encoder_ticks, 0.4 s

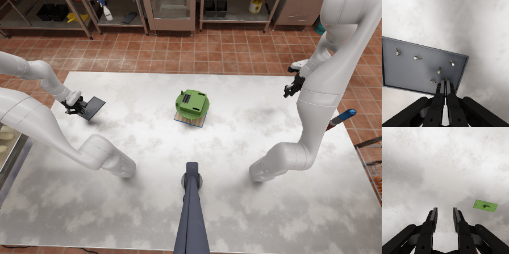R joints -1 36 38 102 -27 51 71, 467 -525 115, -1 0 -100, 34 -94 0, 31. L joints -64 45 -28 106 35 36 118, 375 655 28, 1 3 -100, -97 24 0, 2. Camera -98 2 805, 44 1 -90, 3 -100 0
2037,2458,2475,3212,1739,2632,2852,31,1323,2560,1734,3256,2450,2458,3388,2

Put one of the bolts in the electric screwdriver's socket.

1906,2542,2479,3098,1695,2678,2867,31,1324,2561,1736,3256,2451,2456,3386,0
